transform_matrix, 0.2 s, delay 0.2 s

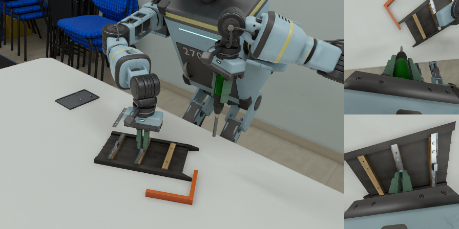R 541 84 800, 0 0 -100, 45 -89 0, 8. L 431 269 1012, 0 0 -100, -33 -94 0, 31. Base. Camera 1243 707 1461, -70 -51 -50, -63 77 8
right matrix: 0.891 0.455 -0.004 0.541 0.455 -0.891 0.003 0.084 -0.002 -0.004 -1.000 0.800; gripper: 0.008
left matrix: 0.944 -0.329 -0.003 0.431 -0.329 -0.944 -0.002 0.269 -0.002 0.002 -1.000 1.012; gripper: 0.031
base: 0.000 0.000 0.000

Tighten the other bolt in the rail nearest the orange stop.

right matrix: 0.891 0.455 -0.004 0.540 0.455 -0.891 0.003 0.083 -0.002 -0.005 -1.000 0.800
left matrix: 0.944 -0.329 -0.002 0.431 -0.329 -0.944 -0.001 0.269 -0.001 0.001 -1.000 1.013; gripper: 0.000
